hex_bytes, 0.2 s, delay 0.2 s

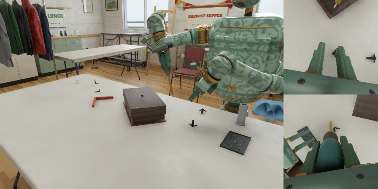R 115 201 891, 22 94 -26, -52 34 78, 34. L 227 324 795, -38 81 44, 59 -16 79, 22. Base. Camera 515, 0 36 93, 100 1 0

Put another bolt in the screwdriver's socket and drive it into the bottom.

84B89E8AD6788317FDC757828689078D96D55A8CDD800800800
